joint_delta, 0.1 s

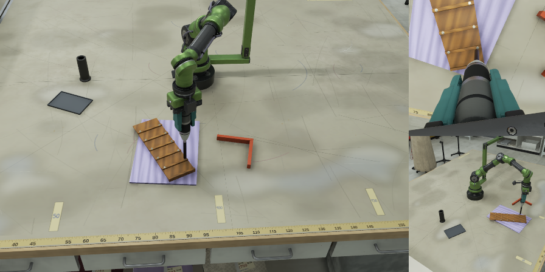R joints -24 46 -58 70 7 100 -86, 502 -62 191, 0 0 -100, -44 90 0, 36. Camera 1506 -97 1079, -73 7 -68, 8 100 2

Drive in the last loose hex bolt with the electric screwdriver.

R490494498522505484503464
